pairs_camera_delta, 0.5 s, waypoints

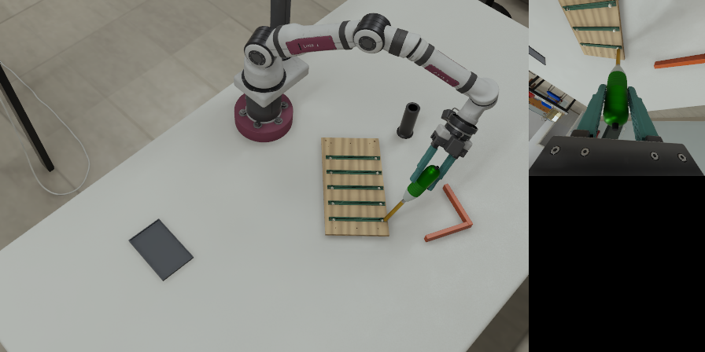R 378 12 1397, -45 80 40, 89 42 16, 35. Camera 1345, 0 -55 -83

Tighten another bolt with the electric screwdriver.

position x=-25 y=-15 z=-14 rotation rx=+2.2 ry=+6.6 rz=-3.9 grip=-35
